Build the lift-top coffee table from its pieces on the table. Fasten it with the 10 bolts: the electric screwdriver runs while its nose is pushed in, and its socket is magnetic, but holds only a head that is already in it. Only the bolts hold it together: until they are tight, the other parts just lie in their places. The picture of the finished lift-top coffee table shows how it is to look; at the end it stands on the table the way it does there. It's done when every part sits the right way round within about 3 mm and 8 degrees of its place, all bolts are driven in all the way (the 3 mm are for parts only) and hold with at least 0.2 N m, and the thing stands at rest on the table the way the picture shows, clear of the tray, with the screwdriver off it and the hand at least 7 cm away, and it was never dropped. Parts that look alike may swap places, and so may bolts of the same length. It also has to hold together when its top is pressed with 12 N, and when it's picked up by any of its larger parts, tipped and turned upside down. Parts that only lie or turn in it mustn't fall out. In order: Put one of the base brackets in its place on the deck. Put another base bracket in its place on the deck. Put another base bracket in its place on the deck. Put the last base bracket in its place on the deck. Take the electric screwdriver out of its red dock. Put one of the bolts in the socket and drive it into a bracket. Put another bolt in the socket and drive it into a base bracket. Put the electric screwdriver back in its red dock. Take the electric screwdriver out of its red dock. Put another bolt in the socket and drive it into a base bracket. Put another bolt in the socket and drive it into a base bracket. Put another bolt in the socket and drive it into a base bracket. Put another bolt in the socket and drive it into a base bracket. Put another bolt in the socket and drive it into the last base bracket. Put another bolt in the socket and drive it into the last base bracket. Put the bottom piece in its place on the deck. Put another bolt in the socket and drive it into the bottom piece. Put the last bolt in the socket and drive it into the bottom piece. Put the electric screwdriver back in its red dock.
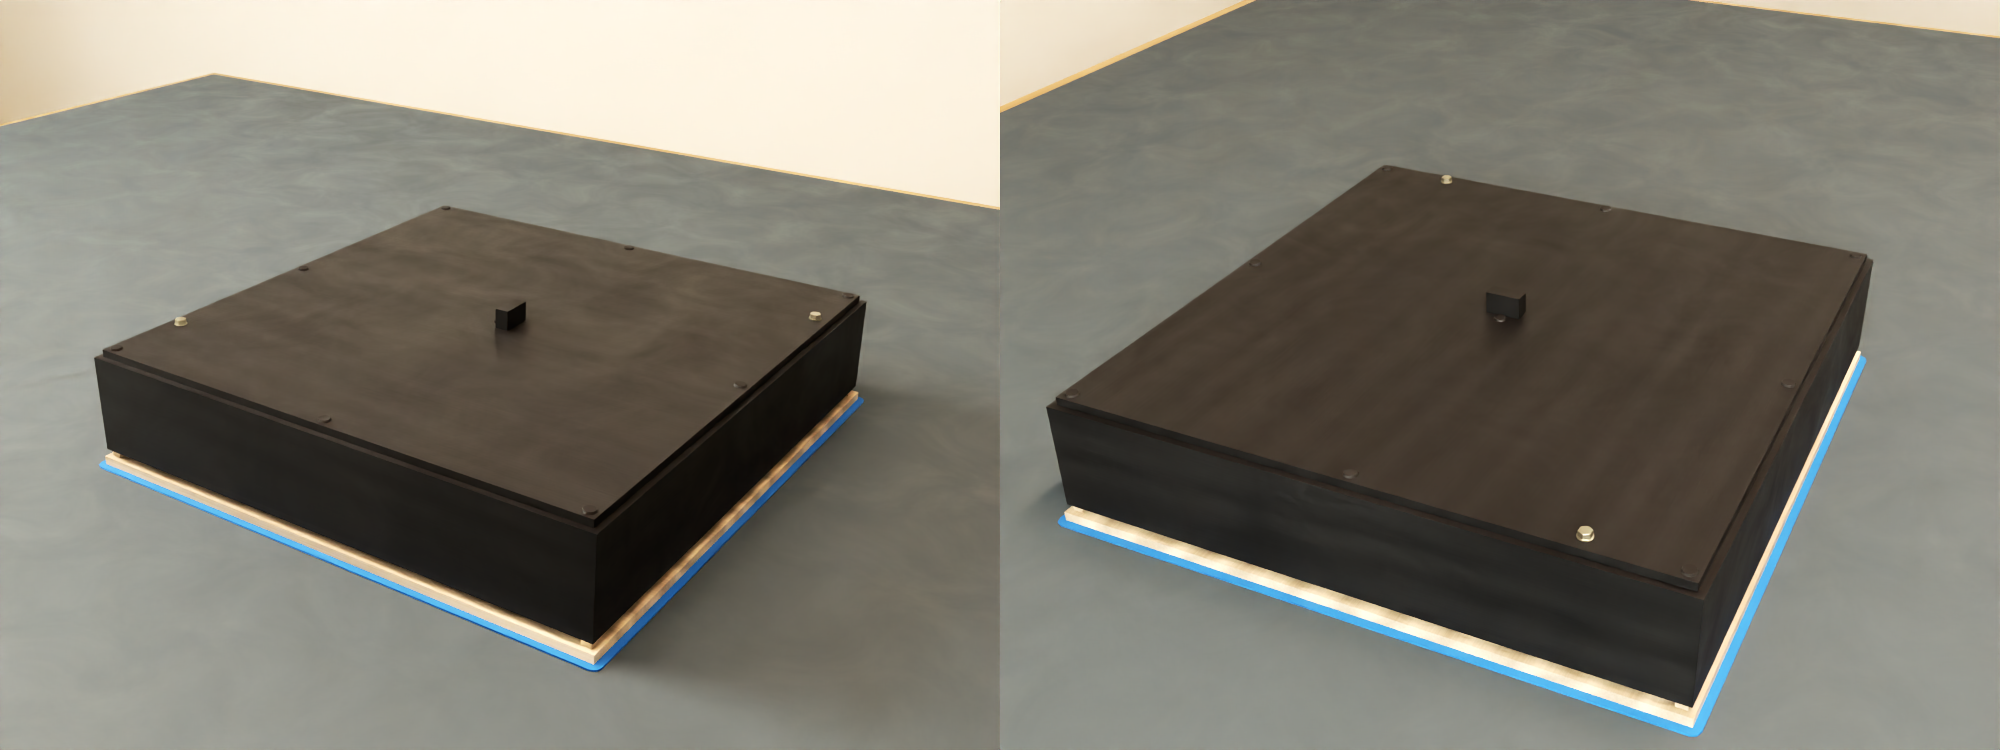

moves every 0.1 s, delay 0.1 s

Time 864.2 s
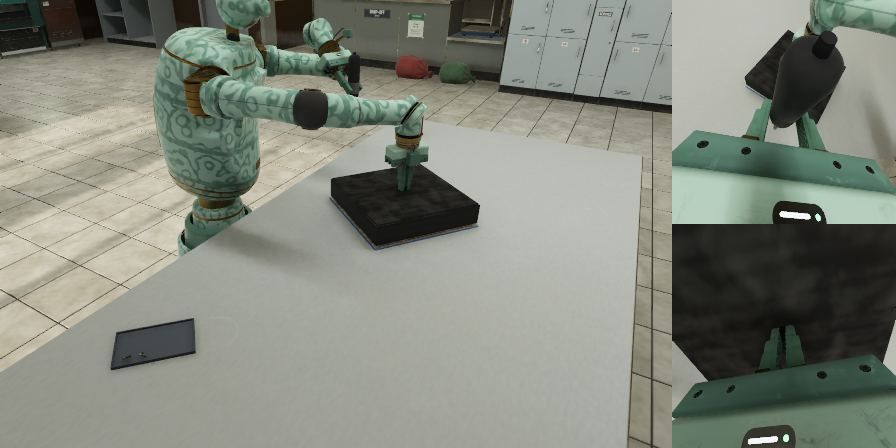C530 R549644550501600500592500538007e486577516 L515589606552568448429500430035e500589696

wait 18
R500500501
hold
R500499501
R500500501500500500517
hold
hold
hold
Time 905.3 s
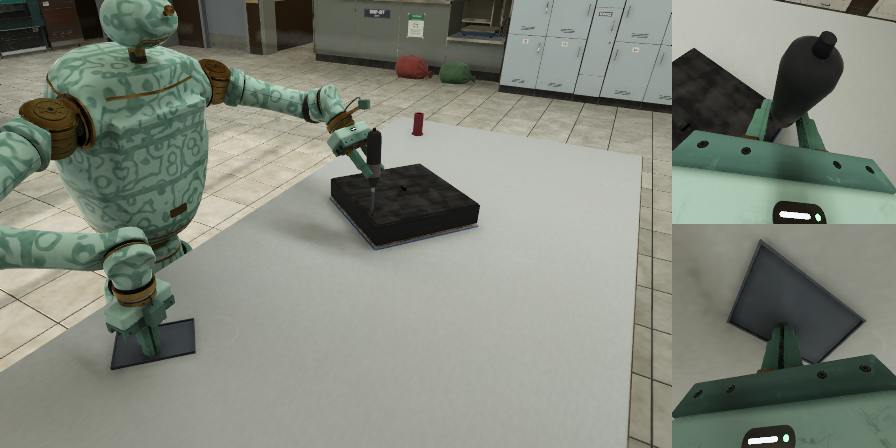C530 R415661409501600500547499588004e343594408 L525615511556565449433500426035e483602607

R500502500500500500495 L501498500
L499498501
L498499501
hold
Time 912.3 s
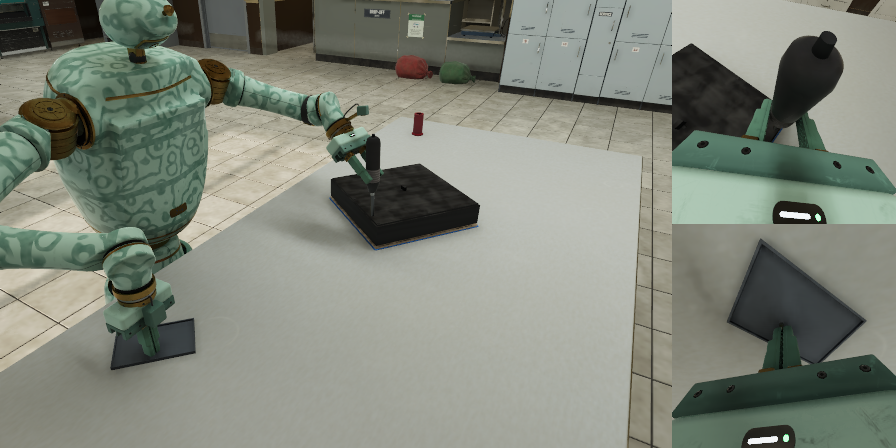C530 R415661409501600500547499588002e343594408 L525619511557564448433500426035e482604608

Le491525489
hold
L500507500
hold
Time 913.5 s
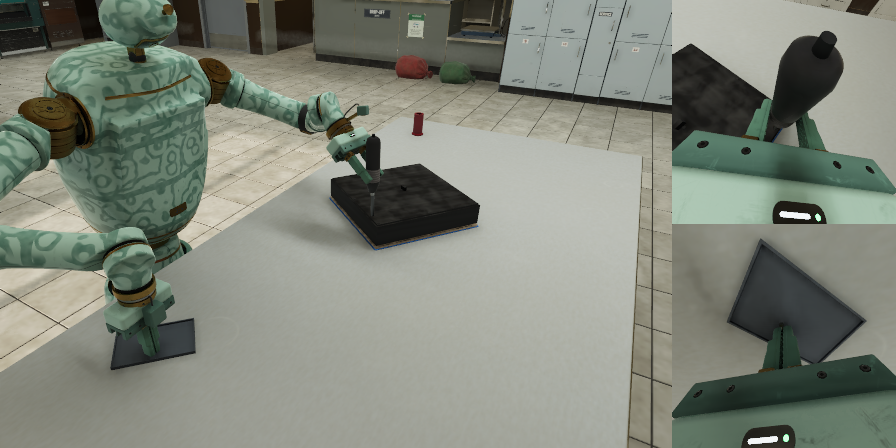C530 R415661409501600500547499588002e343594408 L525619511557564448433500426035e480610605

hold
hold
hold
hold
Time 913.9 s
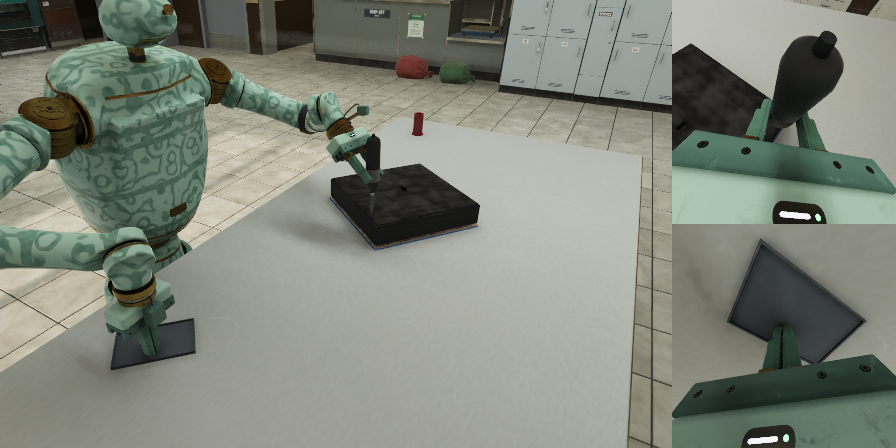C530 R415661409501600500547499588002e343594408 L525619511557564448433500426035e480610605

hold
hold
hold
hold
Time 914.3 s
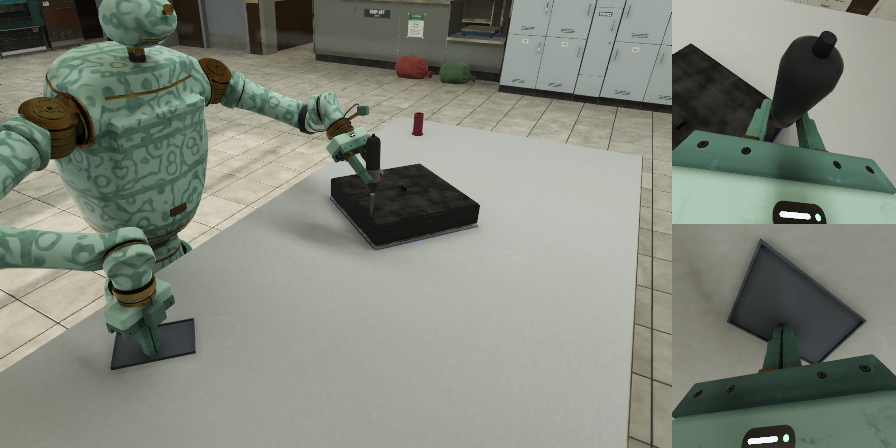C530 R415661409501600500547499588002e343594408 L525619511557564448433500426035e480610605

hold
hold
hold
hold
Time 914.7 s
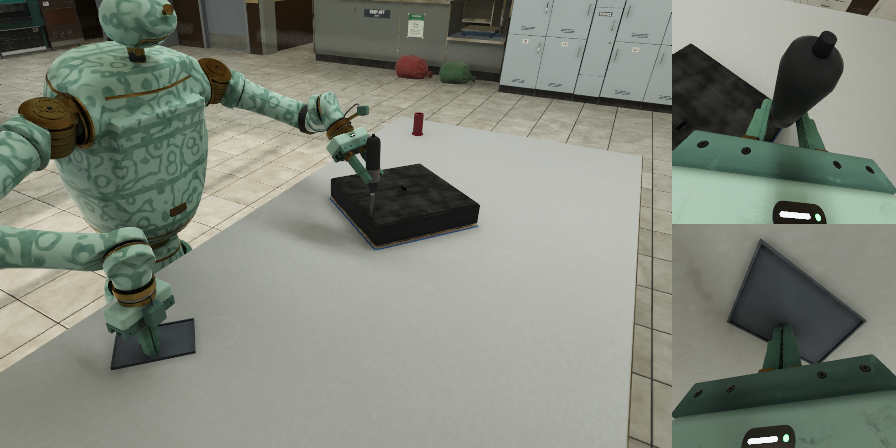C530 R415661409501600500547499588002e343594408 L525619511557564448433500426035e480610605

hold
hold
R499500501 L500505500
R499497501 L500503500
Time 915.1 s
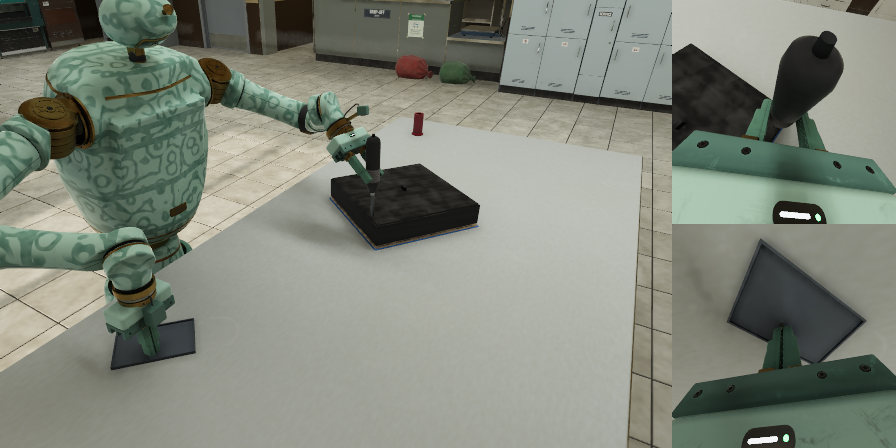C530 R415661409501600500547499588002e343594408 L525619511557564448433500426035e480610605

R501490503500496498500 L500498500
R504483507500491495500 L500493500
R507480512500485492500 L497487499500503501500
R509479515499479490500 L493478498500507500500
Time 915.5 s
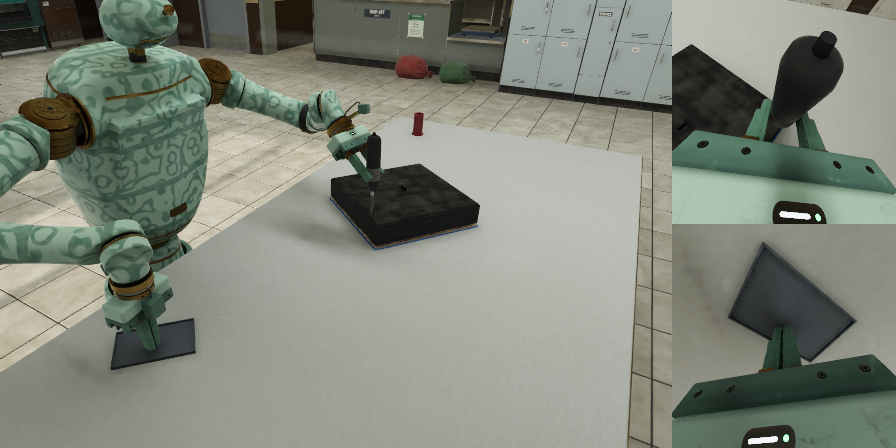C530 R416657411505600500541498591002e341592408 L525618510556565449433500426035e481609605

R511482519498474487500 L485476494500515499500
R513487522496471485500 L477476489500524498500
R514491523494469485500 L467479486500534497500
R513492523492469485500 L458481483499541496500
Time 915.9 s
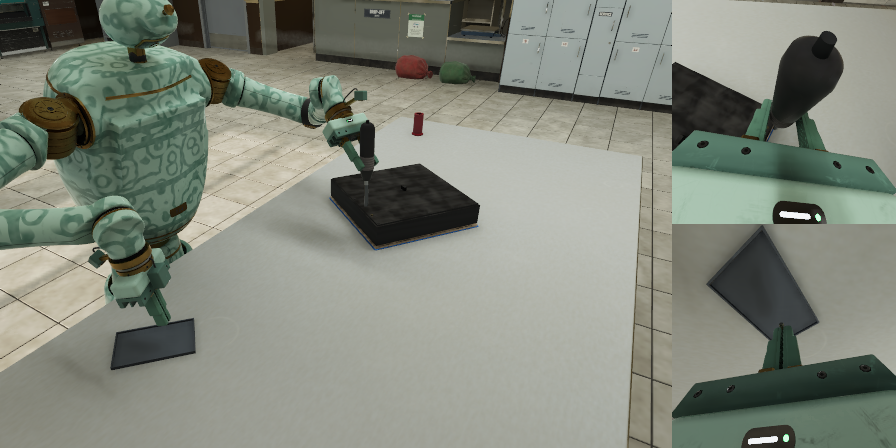C530 R421650419523597502503498600002e337590408 L519608508544565438418501443035e482605606

R512493523489470485500 L454483483499542495500
R512492521487470485500 L453484484500539495500
R513492521486470485500 L453483485501535496500
R513492522485470485500 L454484485502531498500
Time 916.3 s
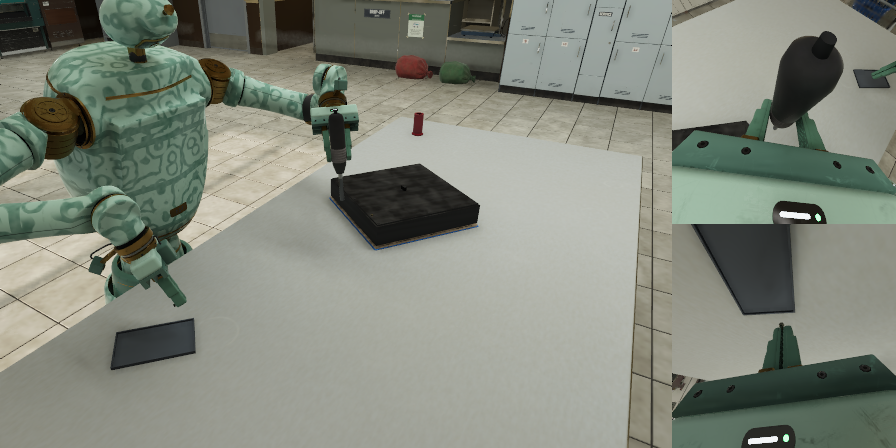C530 R427646429543590502459518589002e333590409 L500601500505563423400508500035e483602605

R512492523483470486500 L456485486503525501500
R512492523481470486500 L456485486503521503500
R512492523480472486500 L460485488503515504500
R512492522479472486500 L466486489502510506500e502494478
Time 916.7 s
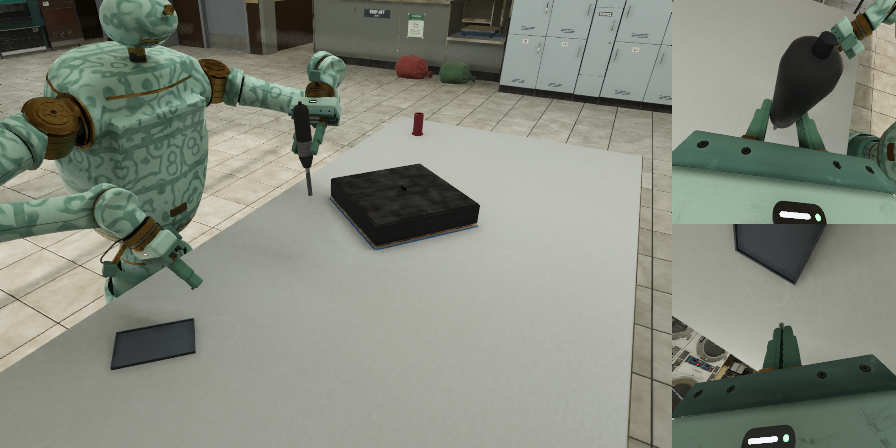C530 R432643439561579504432550553002e332591409 L480595494475566429408507539035e486597594

R512492523477472486500 L474489492501506505500
R512492523477473486500 L483493495500504504500
R512491523477473486500 L491496498
R512491523475473485500
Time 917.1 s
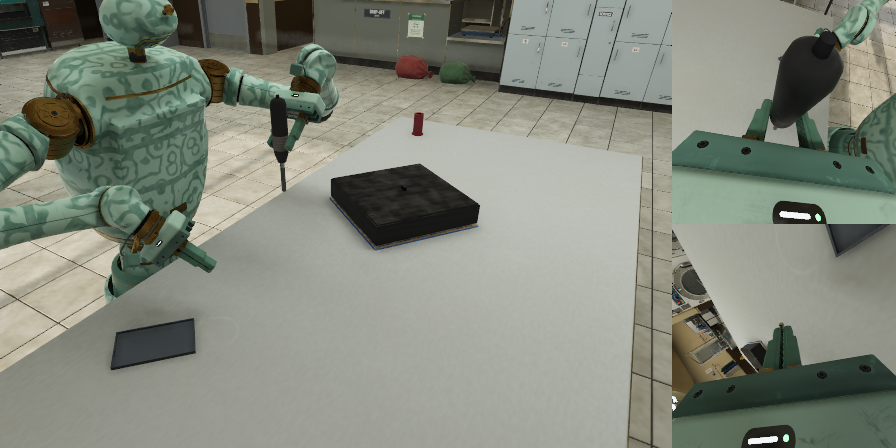C530 R438639449574567507433574502002e334595410 L469590490463566434413500549035e487595587

R511492523475475485500e508506500 L499500500499500500500
R510492523475475485500
R510491524475476484500
R509492524474477483500
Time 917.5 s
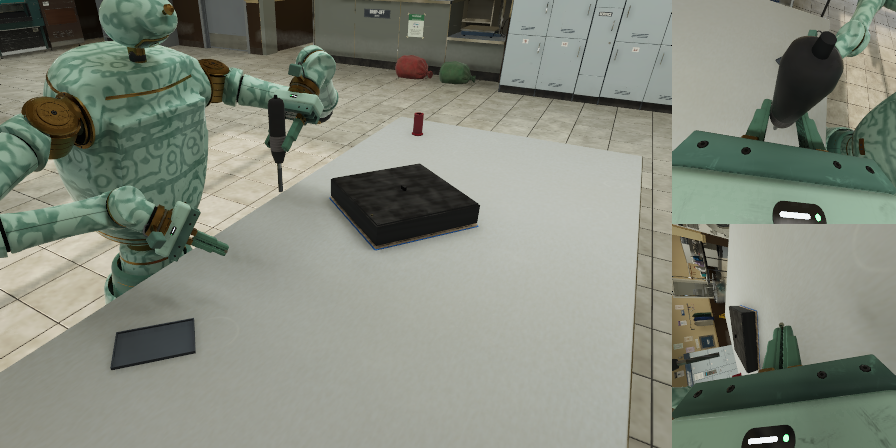C530 R443636460583553516461577449002e338598410 L468591490462565434413500550035e487595586

R509491525474478483500 L500499501
R509491525475479482500
R509491525475480481500 L499499501
R509491524474481480500
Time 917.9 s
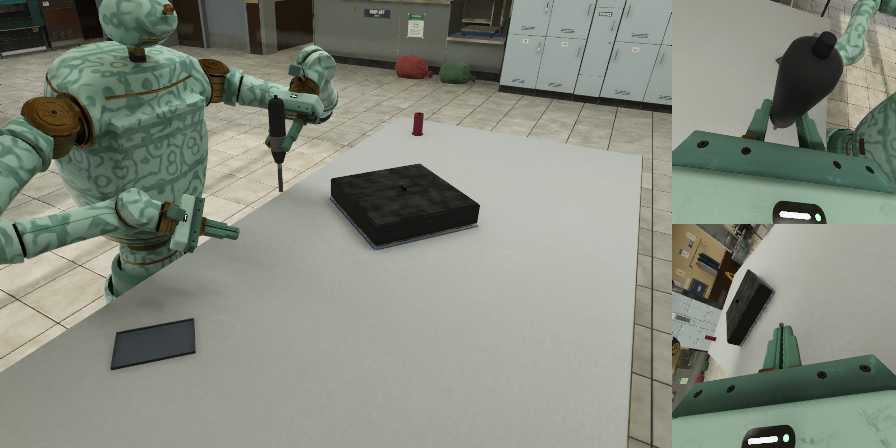C530 R447633469588541525497558418002e343602410 L468591490462565434413500550035e487595586

R510491524476483481500
R512491523479485482500 L500499501
R517491522483489485500
R522492520489493489500
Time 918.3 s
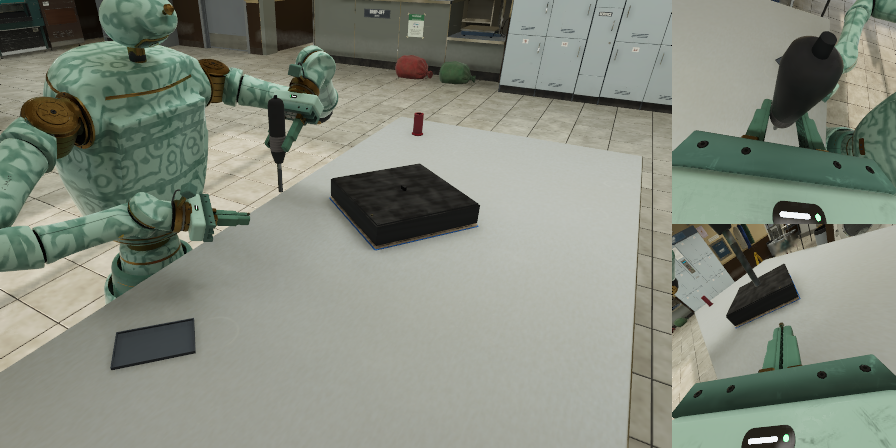C530 R452629481589525539536515408002e350606411 L468591490462565434413500550035e487596587

R526494517494496494500
R527495515
R523496512
R518496509
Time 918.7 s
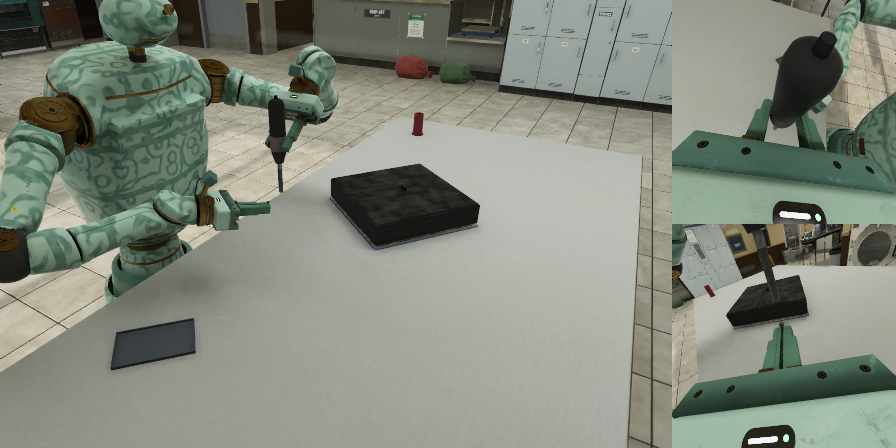C530 R462626488588520543543500410002e364609414 L468591490462565434413500550035e487596587

R511497506
R505498503
R502500501
R500500501
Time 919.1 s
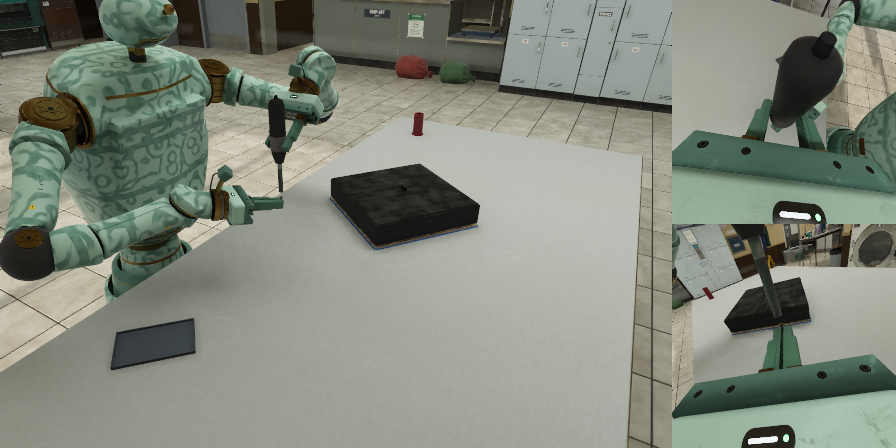C530 R469625492588520542543500410002e371609415 L468591490462565434413500550035e487596587

hold
hold
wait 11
L499501501
L500504501
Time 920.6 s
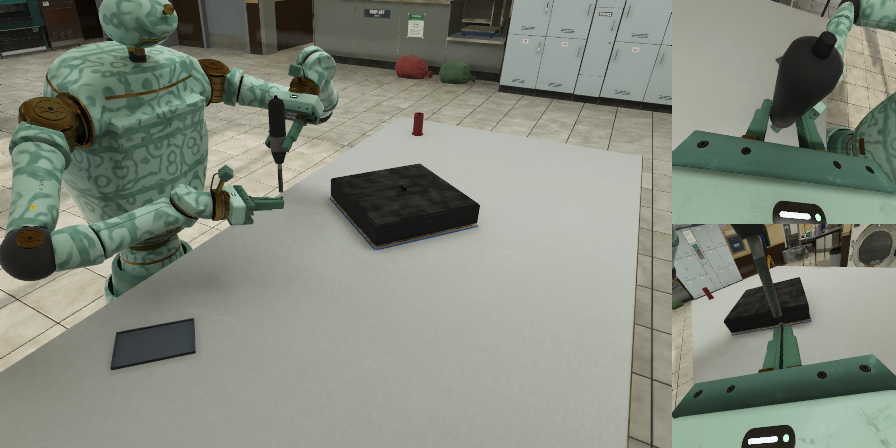C530 R469625492588520542543500410002e371610415 L468591490462565434413500550035e487596587

L501505500
R499499500 L500504500
L499503500
L499502500
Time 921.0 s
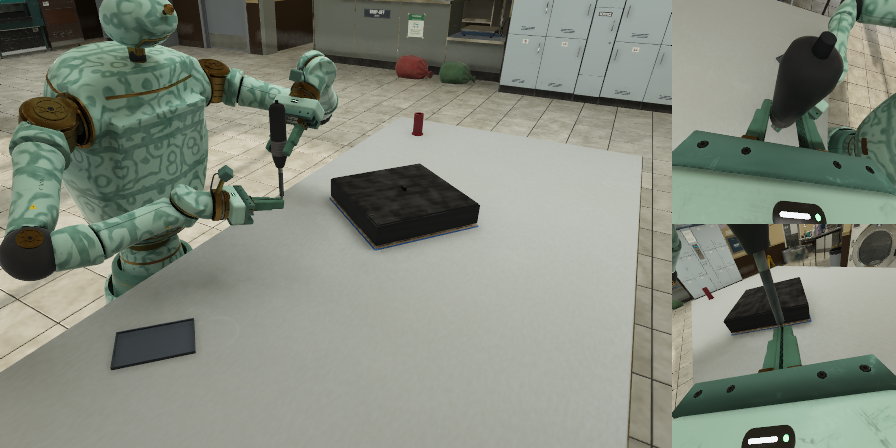C530 R469625492588520542543500410002e371610415 L468594490462565434413500550035e486597587

hold
L500500501
hold
R500498501 L499499501
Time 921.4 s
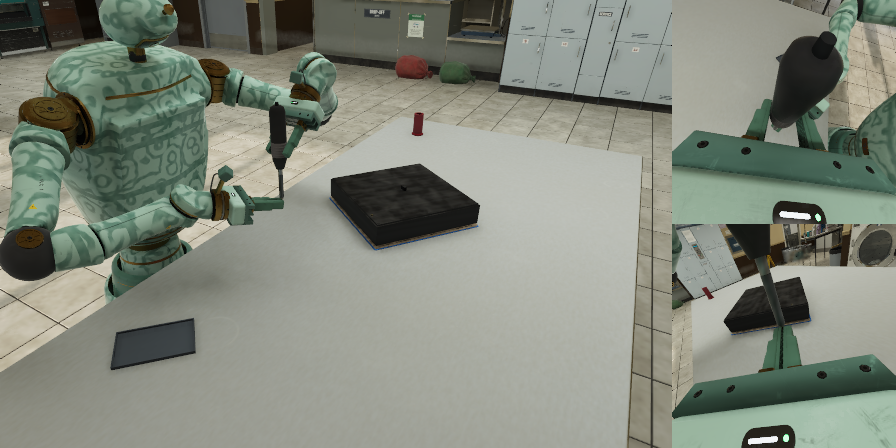C530 R469625492588520542543500410002e371610415 L468594490462565434413500550035e486598587

L498499501
R499498500500500499500 L499499500
hold
L500500501
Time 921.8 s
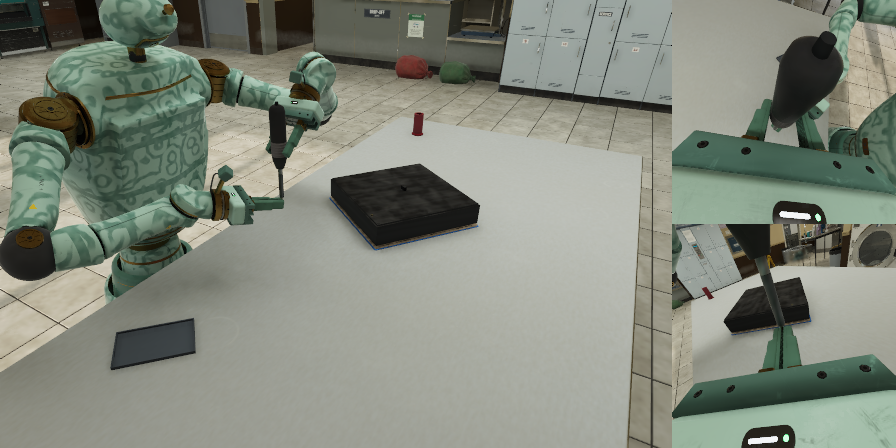C530 R469625492588520542543500410002e371610415 L468594490462565434413500550035e486598587

hold
hold
hold
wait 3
L499499500500496500500
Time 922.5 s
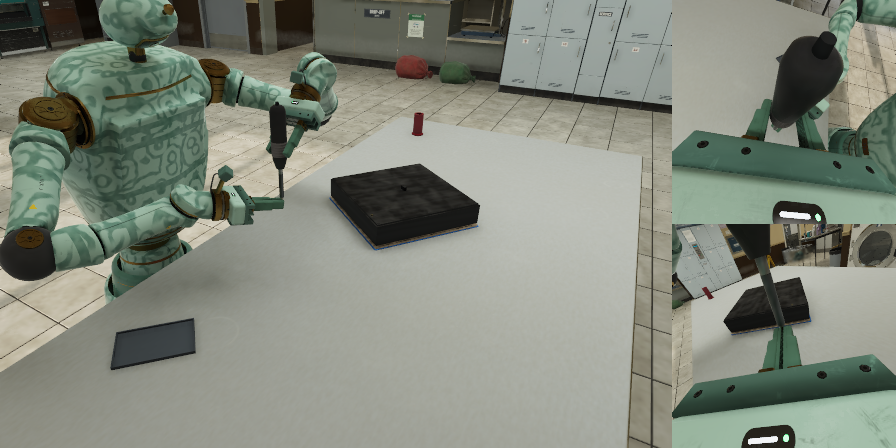C530 R469625492588520542543500410002e371610415 L468594490462564434413500550035e486598587

L500499500500489500500
L500499500500483500500
L500499500500481500500
L500499500500482500500
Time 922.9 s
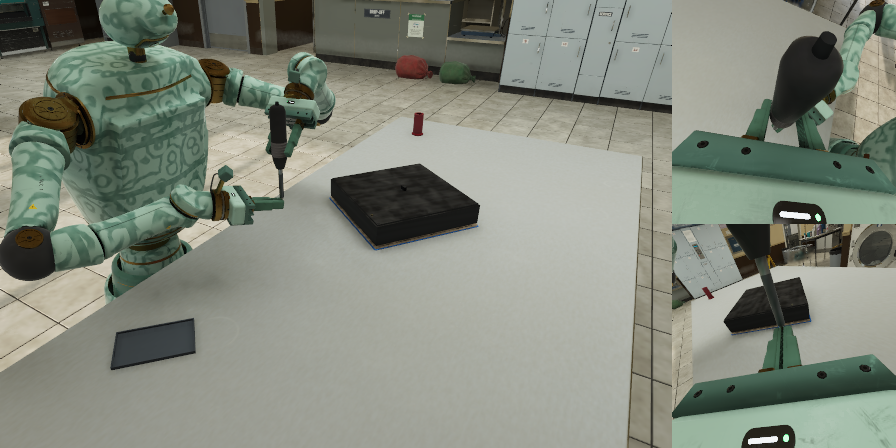C530 R469625492588520543543500410002e371610415 L469594490475564428405500532035e486598590

L500499500500482500500
L500499499500482500500
L501498500500481500500
L501498501500481500500e502494496
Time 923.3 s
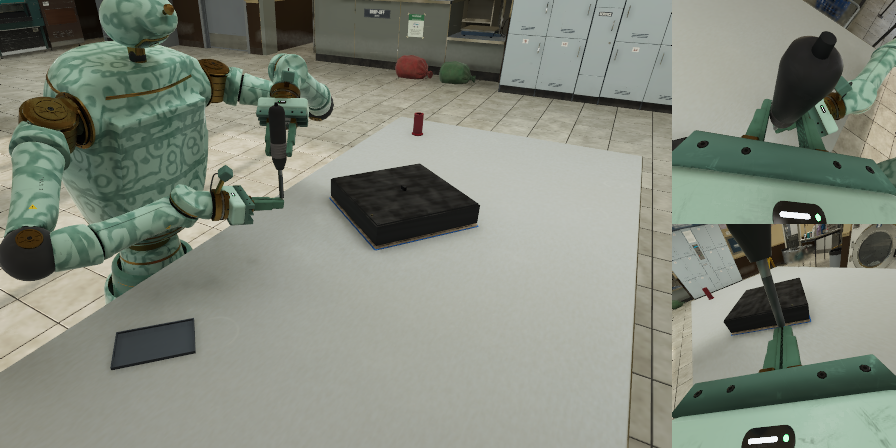C530 R469625491588519542543500410001e371610415 L469594489497565424400500504035e487595592

L500498501499482500500
L500499500499482500500
L500498500500481500500
L501498500500482500500
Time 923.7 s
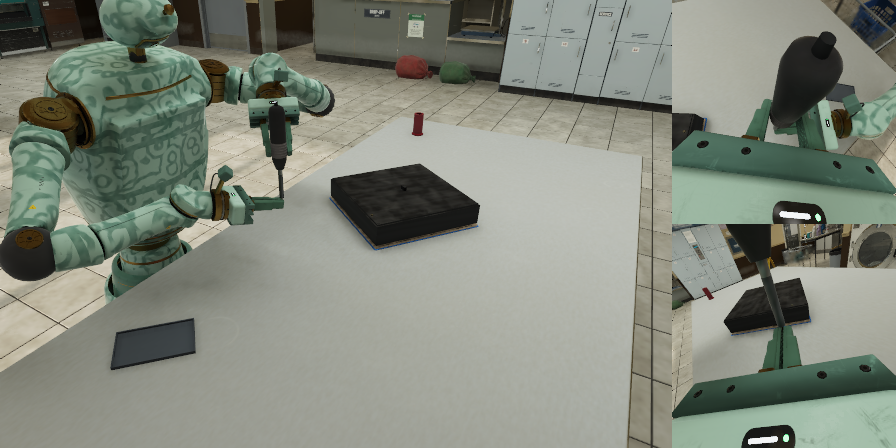C530 R469625491588519542543500410002e371610415 L470594489516565425402500479035e488591589

L501499501499482500500
L500499502499481500500
L499498501500481499500
L499498500500481500500
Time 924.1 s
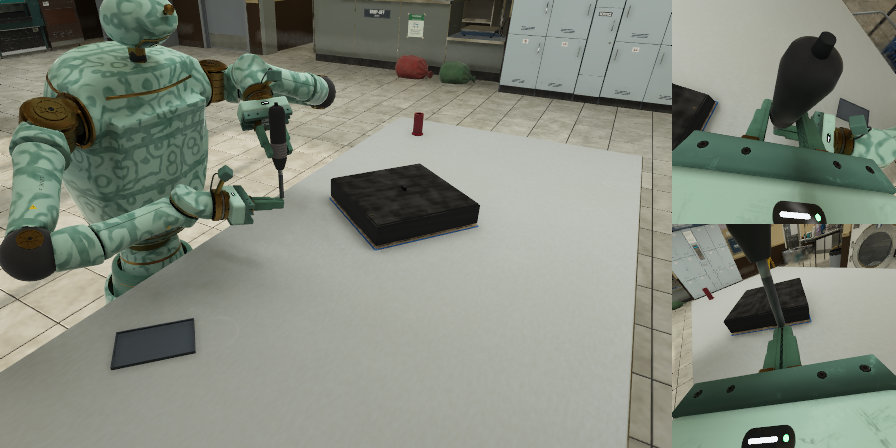C530 R469625492588519542543500410001e371610415 L470594490539565434414500449035e488584583

L501498500500481500500
L501498501499485500500
hold
L499498501500498500500
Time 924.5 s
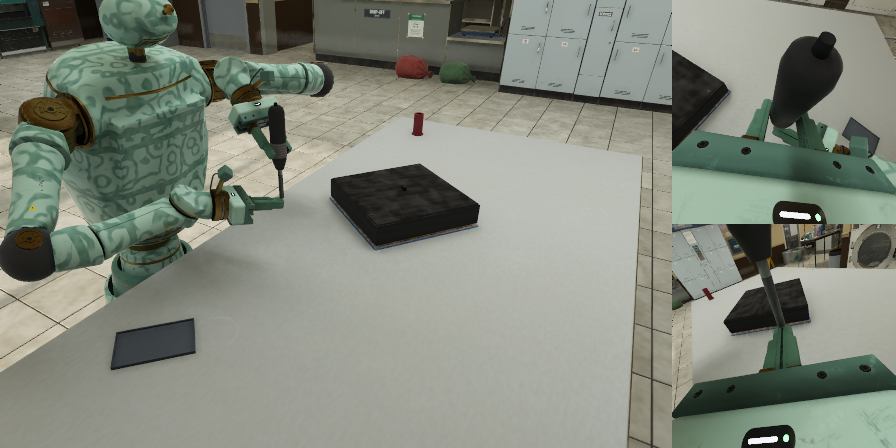C530 R469625491589519542543500410001e371610415 L471594490553565446429500430035e487573574

L499497501
hold
hold
hold
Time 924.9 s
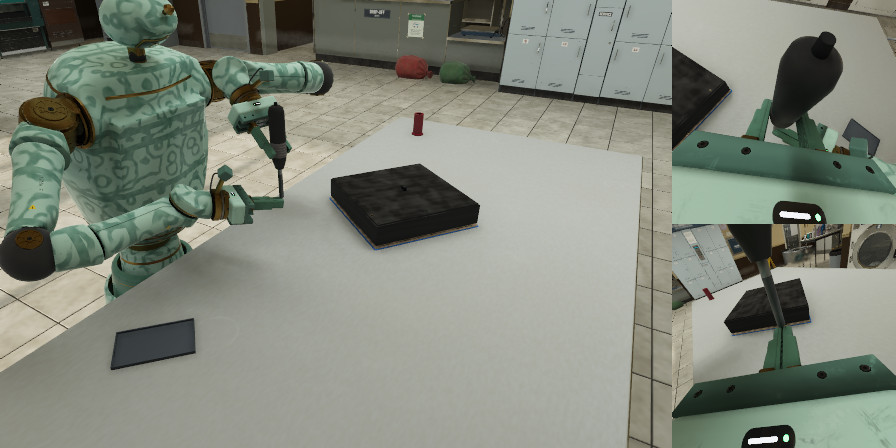C530 R469625492589519542543500410001e371610415 L471594490554565447430500429035e487572573

hold
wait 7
R500499501
R500500501500500500514
R499500501500500500510
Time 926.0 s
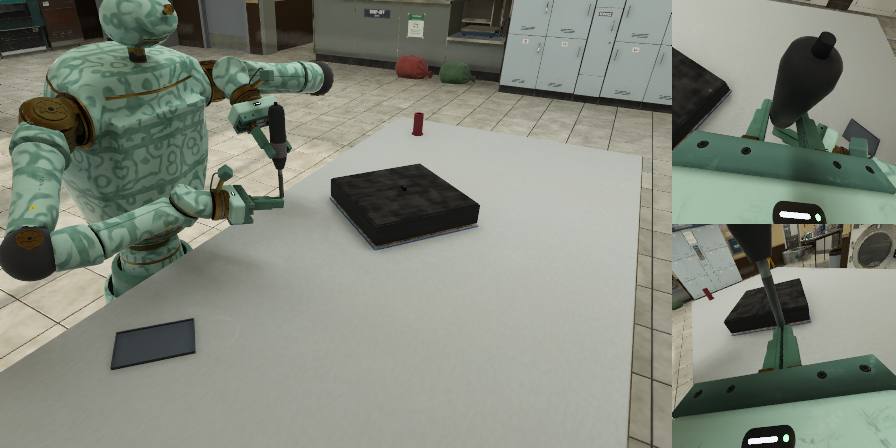C530 R469625492589519542543500410002e371610415 L471594490554565447430500429035e487572573

hold
hold
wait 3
R498499499
R495499498
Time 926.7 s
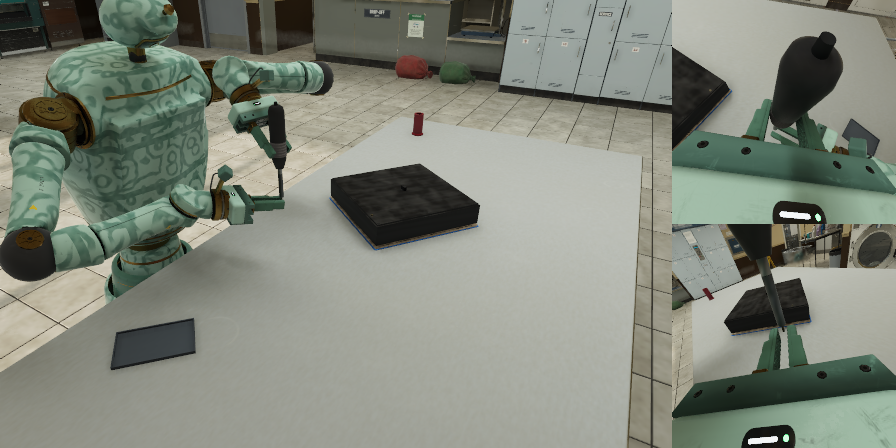C530 R469625492589519542543500410012e371610415 L471594490554565446430500429035e487572573

R488500495
R481501492 L500499501
R475501488500501502500 L503499505
R472502485502503504503 L508499510500498500500
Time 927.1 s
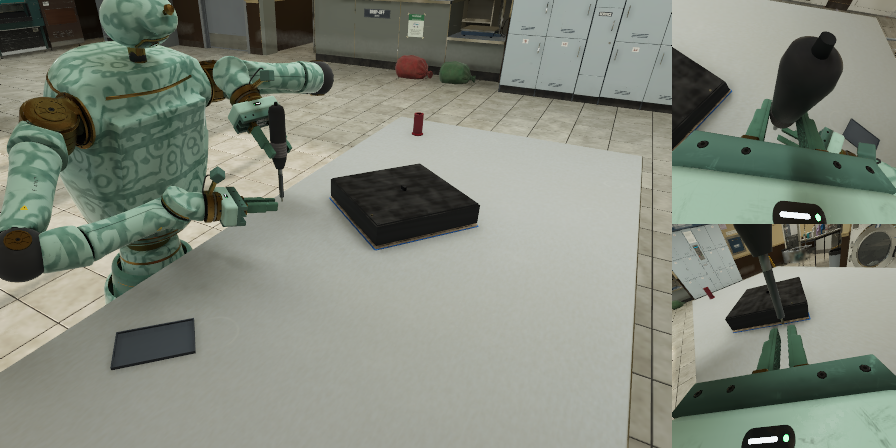C530 R464625489589519542543500410012e365609414 L471594490553565446429500429035e487572574

R476503483505507507500 L516501518500496500500
R483503481507511512495 L523503525501495501500e504510529
R491504481511517517500 L530504532501494501500
R497504480515522520500 L534505536501493501500
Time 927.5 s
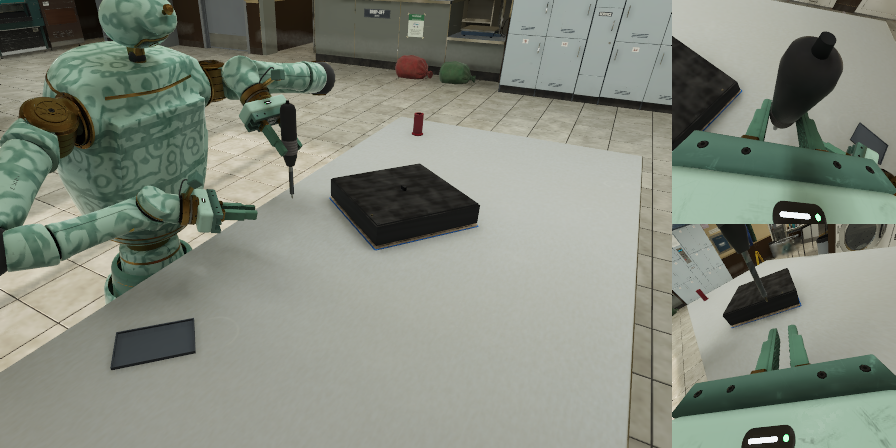C530 R454627481590527535533511406009e354605411 L478595497555566449433499426035e489575582

R499505479517524521500 L536505538501493501500
R500504479518525521500 L537503537500492500500
R497504481519526520500 L536504537500492500500
R492504483519526520500 L535505538501492500500
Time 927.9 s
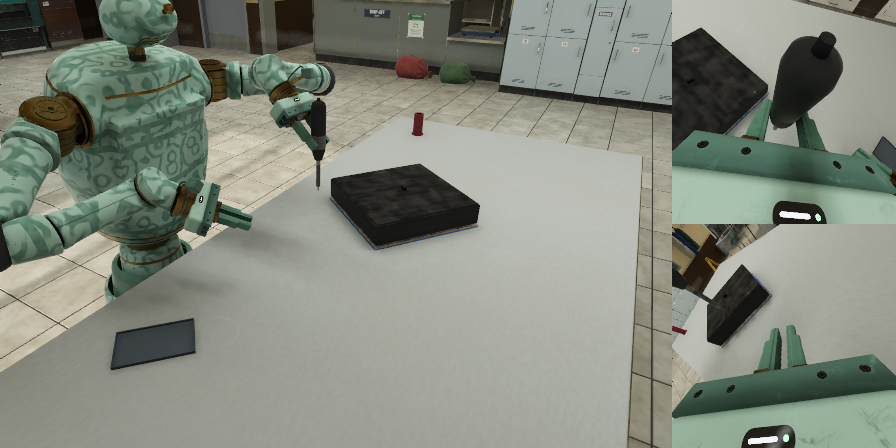C530 R453629472586549513492539408009e358603411 L494598513560567456441499419035e488579602

R486503485519525521500 L536504539501492500500
R481503487519524521500 L536504539500492500500
R475504490518524522500e509482495 L536504538500492500500
R470504492516523523500 L535504538500493499500
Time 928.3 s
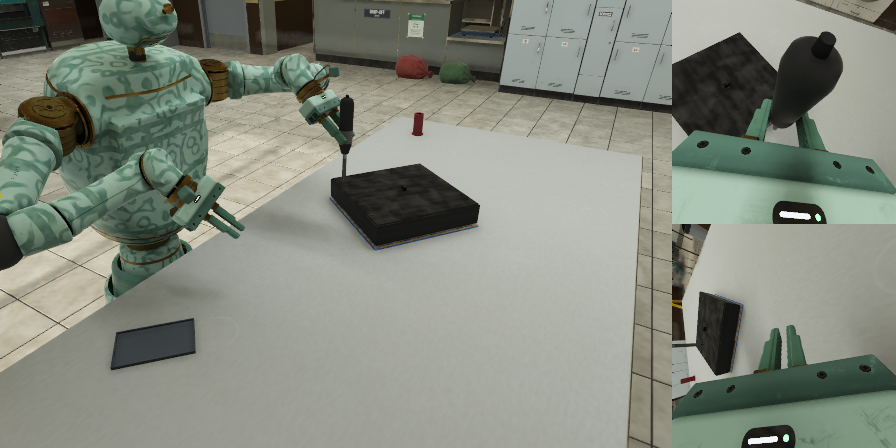C530 R448630465570571501447553434009e362600410 L511600530564568464451499413035e483582619

R467503492514522524500 L535504538500493499500
R465503493513521525500 L535504538500492499500
R466503493510519526500 L535504538500492499500
R469502492507518526500 L536504539500492499500
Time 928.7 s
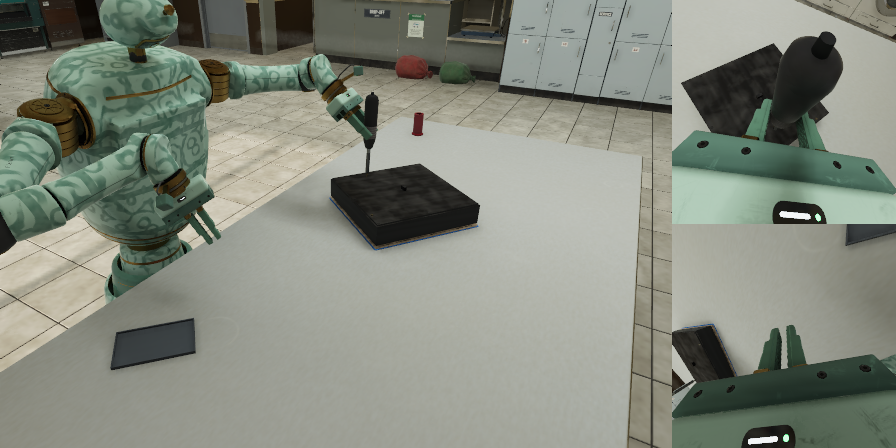C530 R434632462541591501413539469009e363591408 L527603547568568472462500408035e476584632

R475501492504516524500 L536504539500492499500
R481500492501513520500 L536504539500493498500
R488499494500509515500 L535504538500493498500
R493499496499505510500 L534504537499492498500
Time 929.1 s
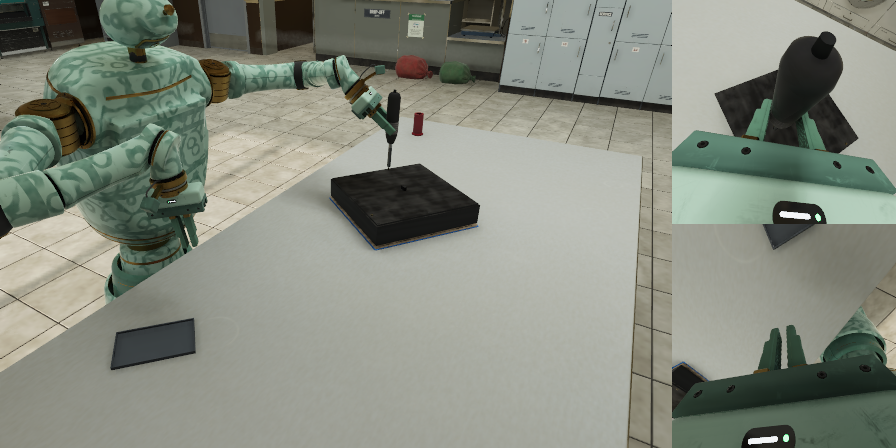C530 R423633458509600502401509494009e366584407 L543606564572567480472500404035e471584639

L531503533499493498500
L525502527500495498500
R499499500 L517500519500496499500
L510500512
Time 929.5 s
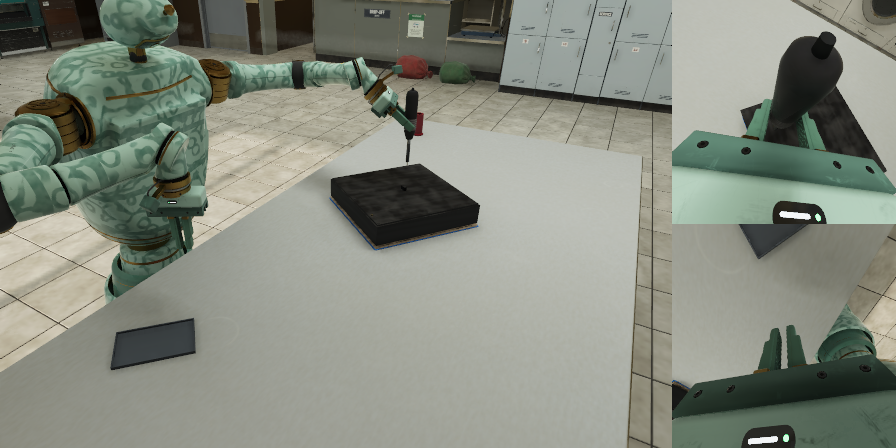C530 R422633457500600501400500498009e368582408 L558608579575565486482500402035e469584641

L504499505500499499500
hold
hold
hold
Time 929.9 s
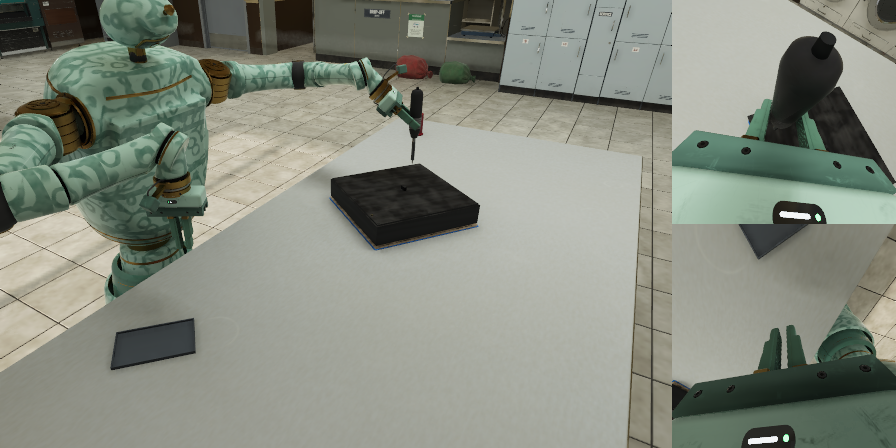C530 R421633457500600501400500498009e368582408 L561608582575565488484500401035e469584641

hold
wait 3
R499500500500501500500
hold
R499499500500500500500
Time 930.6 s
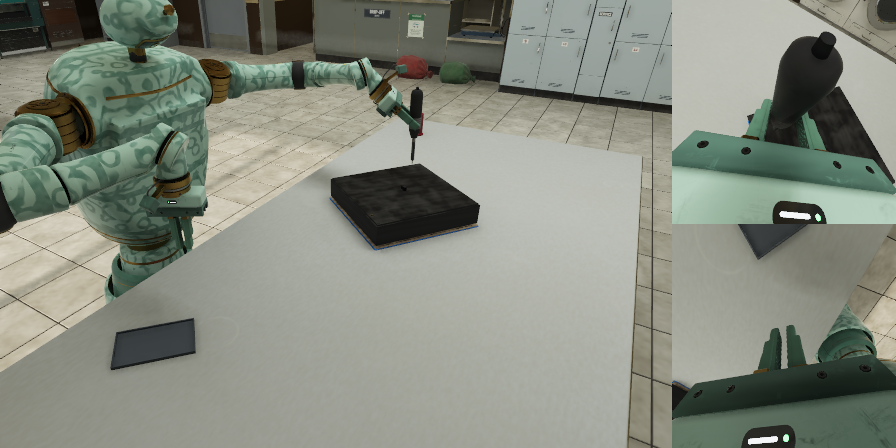C530 R421633457500600501400500499009e368582408 L561608582575565488484500401035e469584641

L502499501
L506501503
L511503505
L515505507
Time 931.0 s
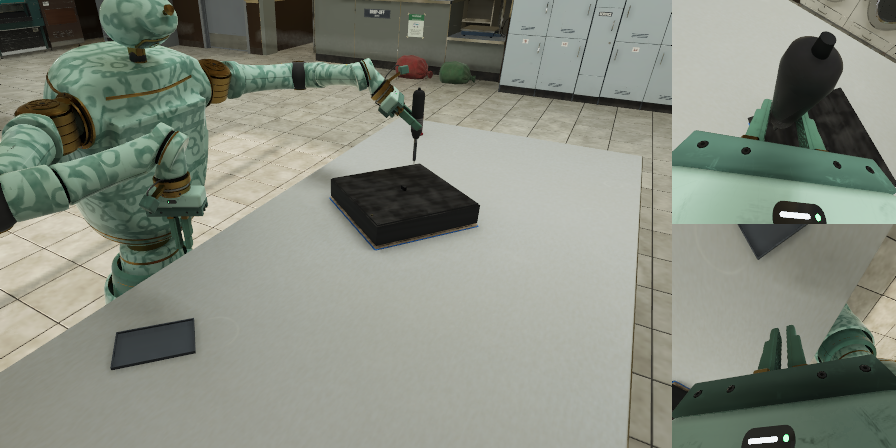C530 R421633457500600501400500499009e368582408 L563609583575565488484500401035e470585640

L517506507
L517506507
L513505505
L508505504
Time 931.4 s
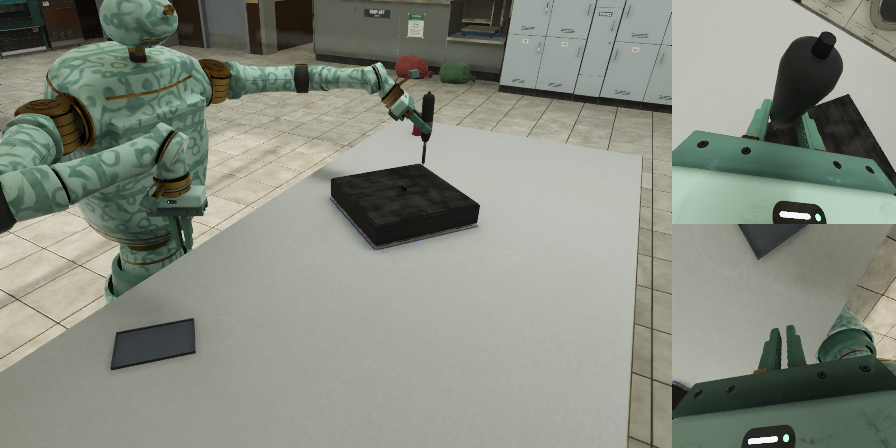C530 R421633457500600501400500499009e368582408 L571613586575565488484500401035e472586637

L504503502
L500502501
L499500500
L500499500
